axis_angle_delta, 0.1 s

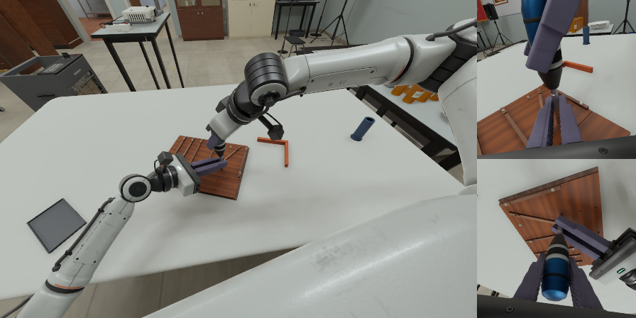R 493 -82 159, 47 29 -84, -53 85 0, 37. L 484 -90 66, 30 -89 -35, -95 -31 -1, 11. Base. Head -20 50. Camera 142 -26 491, 60 -22 -77, -34 -94 0

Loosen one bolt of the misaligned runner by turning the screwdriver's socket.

right position: 0.0 0.1 0.0; rotation: 0.15 -0.06 0.99 3.0; gripper: 2.7
left position: 0.0 0.1 -0.1; rotation: 0.00 0.00 1.00 3.5; gripper: 0.0
base: 0.0 0.0 0.0
